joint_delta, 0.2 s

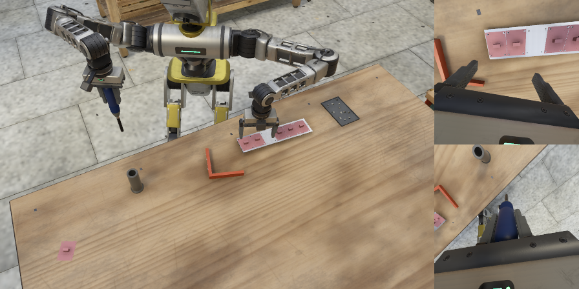R joints 140 43 -113 93 -55 101 46, 411 -221 1066, 0 0 -100, 0 -100 0, 32. L joints 104 68 -99 123 -84 90 -119, 360 269 861, 0 0 -100, -12 99 0, 110. Torso joints 283. Base. Camera 1177 169 1876, -60 -4 -80, -7 100 0

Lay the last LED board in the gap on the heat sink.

R509520497512497508508468 L496477502487501496497501 B500500480
